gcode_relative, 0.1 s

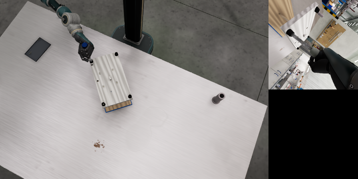R 570 45 288, 96 26 -10, -28 95 -13, 0, tips 35 64 102, 20 38 67, 6 37 67, -9 33 62, -22 32 59. Base. Camera 885 477 1310, -28 -13 -95, -44 90 1

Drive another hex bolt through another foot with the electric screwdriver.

M100 (middle) -1.3 0.0 0.0
